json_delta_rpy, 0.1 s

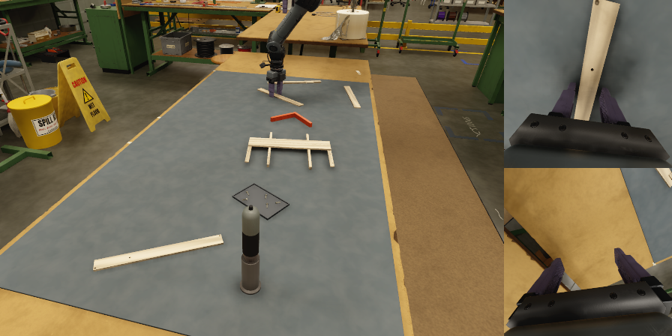R 597 -275 335, 0 0 -100, 0 100 0, 94. L 341 259 12, 0 0 -100, -22 -97 0, 45. Base. Camera -541 1694 626, 49 -68 -54, -81 -59 1

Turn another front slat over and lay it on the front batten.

{"left": {"position": {"x": 0.2, "y": -0.3, "z": 0.8}}}
